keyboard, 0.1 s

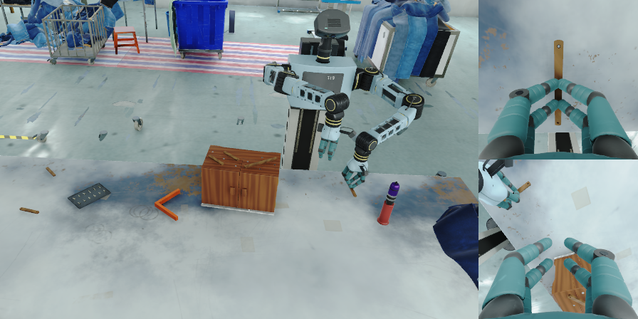R 382 808 1264, 1 100 0, -42 0 -91, 17, tips 19 -16 131, 19 16 131, -19 16 131, -19 -17 131. L 549 1024 1367, -9 100 0, -99 -9 -9, 0, tips 18 6 129, 19 -6 129, -19 -6 129, -19 6 129. Base. Camera 1832, 3 56 83, 100 -5 0

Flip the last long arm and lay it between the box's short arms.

R> d1 r11 w3 e1 l1 x1 L> a1 r2 w3 j2
